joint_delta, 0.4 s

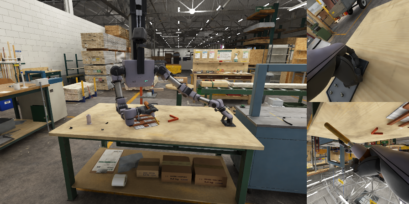R joints 17 -5 77 -90 95 -48, 482 28 1020, 27 80 53, -55 58 -60, 0, tips 35 63 103, 21 37 68, 5 36 68, -11 32 64, -25 30 61. L joints 19 46 49 43 -42 3, 464 730 761, 0 0 -100, -86 -52 0, 0, tips 15 -35 108, 22 -58 109, 5 -43 75, -11 -40 66, -27 -37 59. Torso joints 428. Base. Camera 1646 -396 1384, -92 31 -26, 32 95 0

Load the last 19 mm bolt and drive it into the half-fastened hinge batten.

R501500502498500504500t499502500i499508490m502510490r501510489l500509486 L502498497499502499499t501493497i500507497m500500495r500500495l500500498 B500500500
